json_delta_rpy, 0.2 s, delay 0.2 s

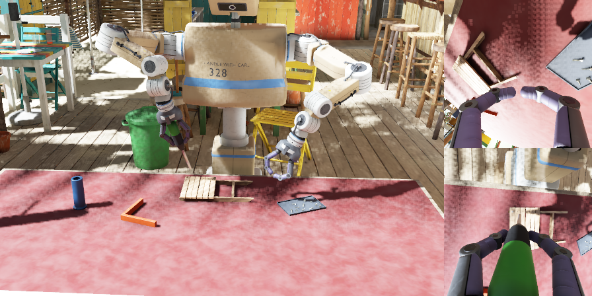R 305 -197 195, -24 24 -94, 3 97 24, 28, tips 0 -23 146, 0 22 146. L 382 147 99, 0 -48 -88, 52 75 -40, 6, tips 0 12 130, 0 -11 130. Base. Camera 1936 49 828, -93 -5 -37, -5 100 0

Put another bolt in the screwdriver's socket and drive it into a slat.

{"right": {"position": {"x": 12.3, "y": 37.9, "z": 18.3}, "rotation": {"roll": -1.0, "pitch": -4.1, "yaw": -0.4}, "grip": 0.10}, "left": {"position": {"x": 8.5, "y": 20.2, "z": -10.0}, "rotation": {"roll": 8.1, "pitch": -4.4, "yaw": -20.5}, "grip": 0.04}}
